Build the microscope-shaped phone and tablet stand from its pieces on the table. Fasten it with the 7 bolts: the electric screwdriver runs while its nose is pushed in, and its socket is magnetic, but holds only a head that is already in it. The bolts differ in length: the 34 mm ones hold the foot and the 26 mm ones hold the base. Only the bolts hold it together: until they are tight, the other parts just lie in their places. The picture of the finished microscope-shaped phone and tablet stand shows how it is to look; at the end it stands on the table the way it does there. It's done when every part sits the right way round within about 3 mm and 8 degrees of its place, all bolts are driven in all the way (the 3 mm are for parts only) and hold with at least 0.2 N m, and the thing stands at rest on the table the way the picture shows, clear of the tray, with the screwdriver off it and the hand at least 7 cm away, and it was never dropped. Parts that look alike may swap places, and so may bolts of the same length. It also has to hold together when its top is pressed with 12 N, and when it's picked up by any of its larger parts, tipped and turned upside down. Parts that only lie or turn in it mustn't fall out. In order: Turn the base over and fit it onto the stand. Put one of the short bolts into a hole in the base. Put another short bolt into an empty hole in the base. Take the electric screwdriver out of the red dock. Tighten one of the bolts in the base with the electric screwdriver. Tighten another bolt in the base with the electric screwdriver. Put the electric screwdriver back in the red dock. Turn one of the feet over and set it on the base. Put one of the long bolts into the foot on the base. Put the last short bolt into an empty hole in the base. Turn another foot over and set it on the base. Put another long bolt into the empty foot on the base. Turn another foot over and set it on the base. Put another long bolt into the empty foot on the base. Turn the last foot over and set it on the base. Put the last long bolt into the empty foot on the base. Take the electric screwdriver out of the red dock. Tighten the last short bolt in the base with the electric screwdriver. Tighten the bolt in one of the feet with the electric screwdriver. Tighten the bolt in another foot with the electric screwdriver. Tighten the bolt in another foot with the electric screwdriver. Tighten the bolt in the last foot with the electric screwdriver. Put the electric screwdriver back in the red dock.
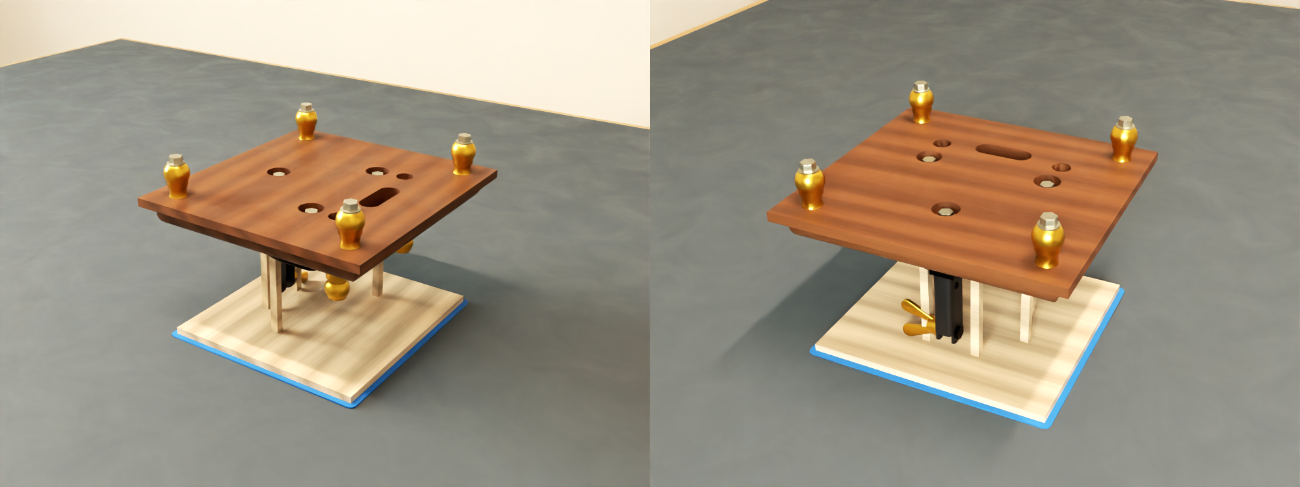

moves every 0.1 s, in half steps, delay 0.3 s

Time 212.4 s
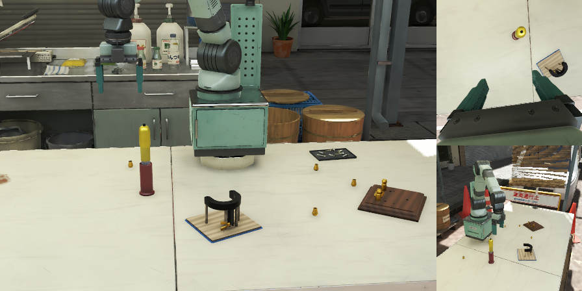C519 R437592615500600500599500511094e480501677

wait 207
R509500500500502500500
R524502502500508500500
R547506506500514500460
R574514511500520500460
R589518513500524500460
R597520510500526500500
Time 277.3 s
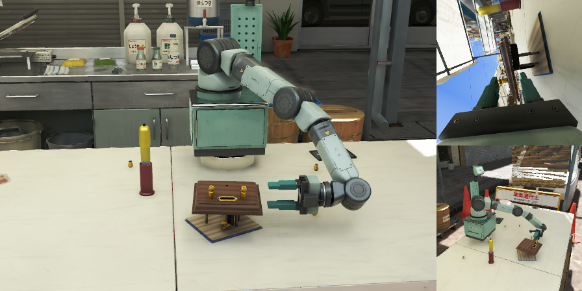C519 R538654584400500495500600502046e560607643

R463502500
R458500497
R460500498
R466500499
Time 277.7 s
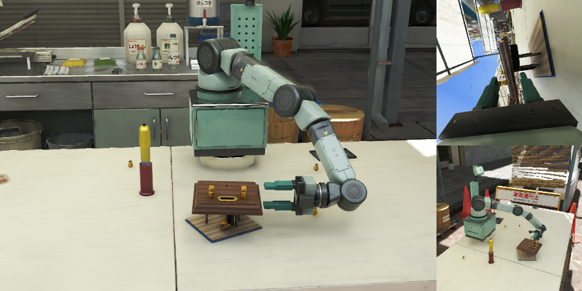C519 R535654585400499495499600502046e560604642

R473500499
R482500499
R491500500
hold
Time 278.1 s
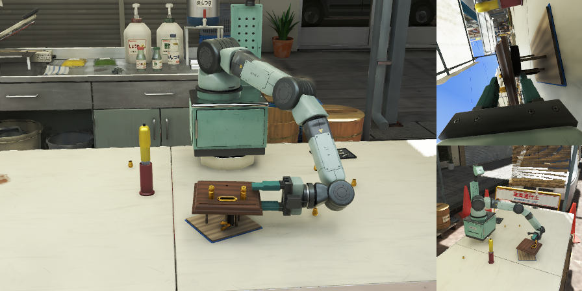C519 R527655584400499495499600503046e559598640

hold
hold
hold
hold
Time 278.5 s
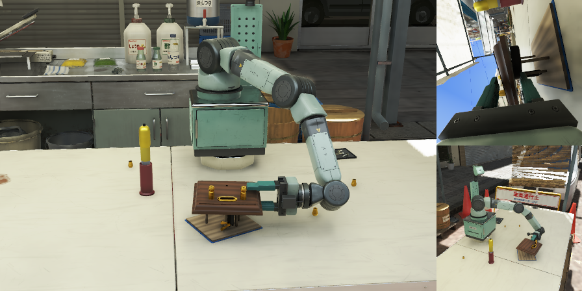C519 R524655584400499495499600502046e559597639

hold
R500500500500500500460
R500500500500500500460
R500500500500500500460
R500500500500500500465
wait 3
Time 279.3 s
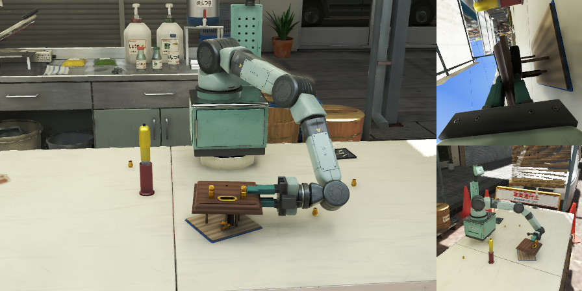C519 R524655584400499495499600502024e559597639

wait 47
R500496500
R500492500
R501484498
R501480498
R503480499
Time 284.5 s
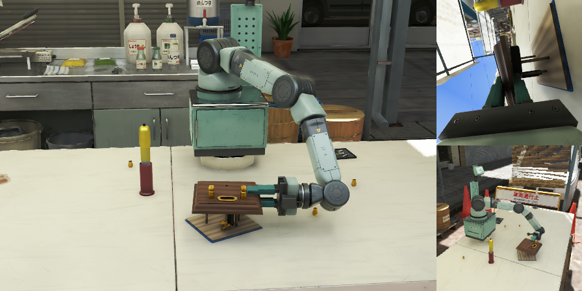C519 R524654584400499495499600502024e559597639

R502486501
R500490500
hold
hold
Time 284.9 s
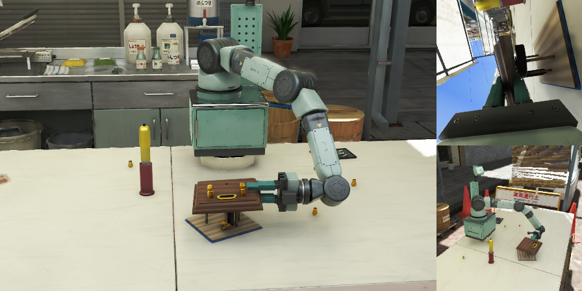C519 R524651584400500495500600503023e560593639

hold
R500498500
R500498500500500504500
hold
hold
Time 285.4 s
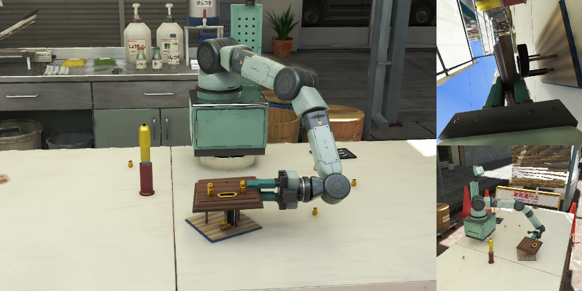C519 R524650584400500495500600502023e560592639

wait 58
R499490502501494498500e501468498
R497482505502488492500
R495466509504478484500
R494454515506470476500
